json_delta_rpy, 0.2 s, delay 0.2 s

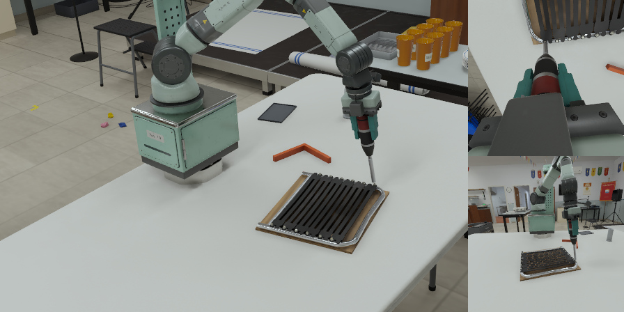R 518 190 191, 12 11 -99, -97 -22 -14, 37. Camera 1361 -1194 1006, -62 63 -47, 74 67 -8

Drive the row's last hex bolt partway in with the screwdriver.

{"arm": {"position": {"x": 0.1, "y": 0.1, "z": -1.2}, "grip": 0.00}}
